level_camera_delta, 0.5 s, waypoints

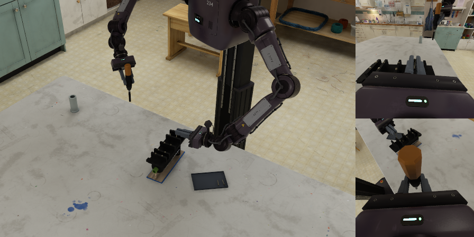R -223 1093 1714, 31 65 -70, -92 0 -40, 28. L 18 1179 1441, -89 7 44, 45 6 89, 6. Base. Camera 1332, 1 61 79, 100 -1 0

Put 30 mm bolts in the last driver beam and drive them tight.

R500499500500500500473 L500504500499500499498 B500500500
